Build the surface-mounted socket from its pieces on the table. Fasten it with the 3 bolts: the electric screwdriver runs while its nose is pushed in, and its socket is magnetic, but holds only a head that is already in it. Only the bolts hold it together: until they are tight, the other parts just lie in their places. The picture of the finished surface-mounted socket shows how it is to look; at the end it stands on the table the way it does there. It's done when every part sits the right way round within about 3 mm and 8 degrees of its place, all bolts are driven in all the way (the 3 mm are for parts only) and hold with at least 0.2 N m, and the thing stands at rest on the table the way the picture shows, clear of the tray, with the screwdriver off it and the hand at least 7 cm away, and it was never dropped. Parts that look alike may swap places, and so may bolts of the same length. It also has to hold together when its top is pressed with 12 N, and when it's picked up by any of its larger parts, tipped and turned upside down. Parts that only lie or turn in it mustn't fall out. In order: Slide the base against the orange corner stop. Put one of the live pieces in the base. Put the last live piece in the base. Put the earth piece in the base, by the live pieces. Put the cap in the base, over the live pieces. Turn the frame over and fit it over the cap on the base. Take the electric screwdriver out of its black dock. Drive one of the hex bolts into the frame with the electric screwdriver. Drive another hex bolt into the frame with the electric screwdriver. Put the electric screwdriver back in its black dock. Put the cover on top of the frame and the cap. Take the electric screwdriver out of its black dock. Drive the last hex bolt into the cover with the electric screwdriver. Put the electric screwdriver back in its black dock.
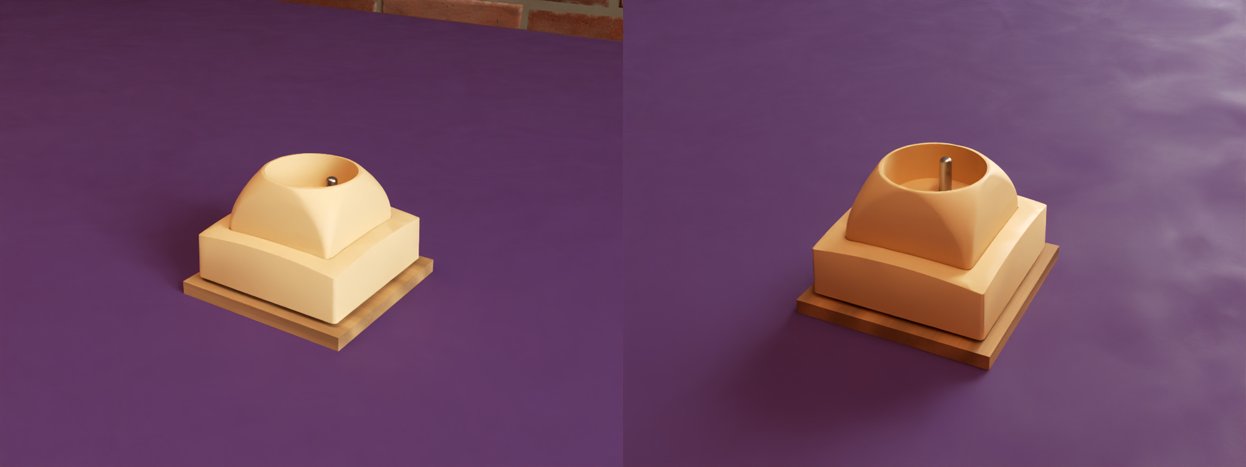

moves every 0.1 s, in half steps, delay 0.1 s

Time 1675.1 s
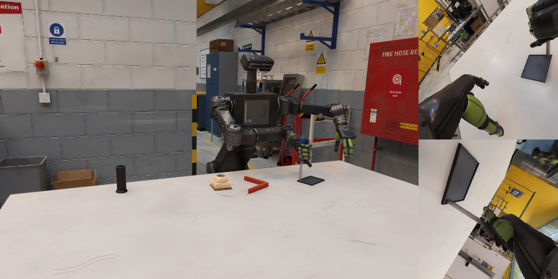C511 R603586585458526413591513460000t564596579i521546588m505540583r489537578l471544574e529567615 L665588620500600501492499600096t515511623i523396625m506396625r490460566l479460560e692548714

R530500502500472500500
R535500502500468500500
R537498501499466498500r500500495
R539500501499464498500
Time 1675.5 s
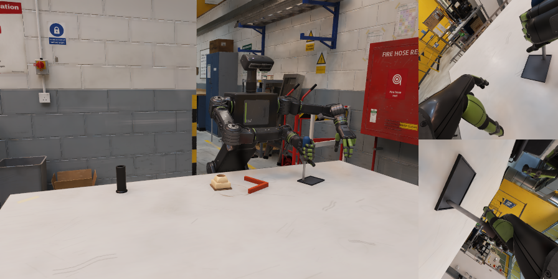C511 R610586585476526406597513479000t564596579i521546588m505540583r489537578l471544574e526565614 L665588620500600501492499600096t515511623i523396625m506396625r490460566l479460560e692548714

R539500501499464498500e482484492
R537500503500464500500
R537500503500464500500
R540500504499464498500
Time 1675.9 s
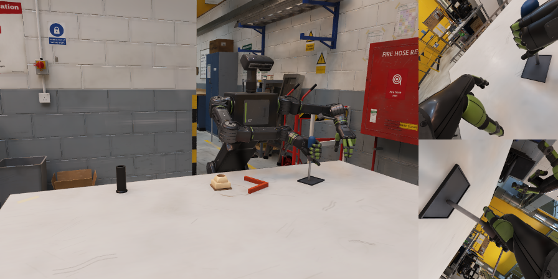C511 R620586585502527404599513505000t564596579i521545588m505540582r489537577l471544574e522562612 L665588620500600501492499600096t515511623i523396625m506396625r490460566l479460560e692548714

R541498506499464498500
R538498505499466498500
R533500503499470498500
R525500504499478498500
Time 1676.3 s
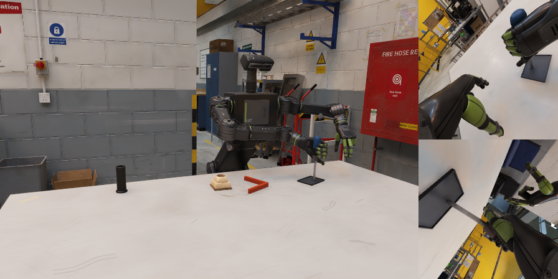C511 R630586586526527407594513530000t564596579i521545588m505540582r489537577l471544574e521559611 L665588620500600501492499600096t515511623i523396625m506396625r490460566l479460560e692548714

R514498503500484500500
R507496502
R501494502499498498500
R499490503
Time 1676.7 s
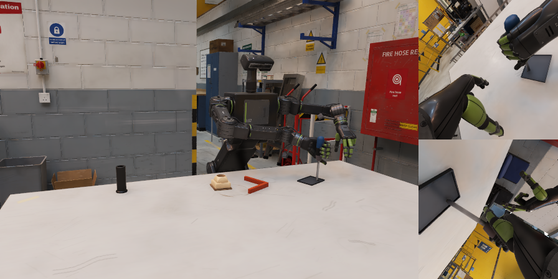C511 R634586586535527410591513539000t564596579i521545588m505540582r489537577l471544574e521558611 L665588620500600501492499600096t515511623i523396625m506396625r490460566l479460560e693548714

R496486501
R496482501
R497482503
hold
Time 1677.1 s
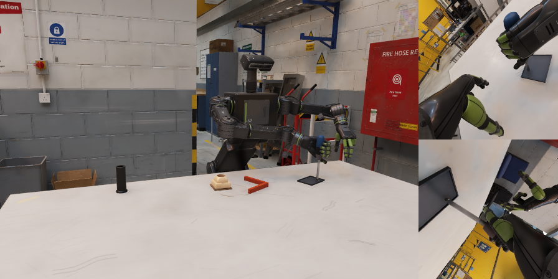C511 R633585586535526410591512539000t564596579i521545588m505540582r489537577l471544574e520557610 L665588620500600501492499600096t515511623i523396625m506396625r490460566l479460560e693548715

hold
hold
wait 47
R496496501501504502500
R494496502501510502500
